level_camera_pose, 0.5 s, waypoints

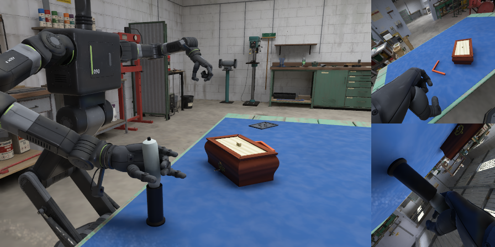R -60 260 570, 56 0 -83, 83 7 56, 36, tips 16 28 124, 21 105 124, 4 53 125, -12 54 122, -28 91 108. L 74 125 1363, -13 97 -22, -85 0 52, 16, tips 17 -25 107, 17 -69 107, 6 -43 74, -10 -40 66, -22 -39 59. Base. Camera 401, 0 24 97, 100 1 0
R485565392556500417583507556036t500500500i500500500m500500500r500500500l500500500 L519531591487597478415500552016t500500500i500500500m500500500r500500500l500500500 B500500500

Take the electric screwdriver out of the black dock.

R485565392556500417582507556028t500509500m500501500r500502500 L518531591487597478415500552016
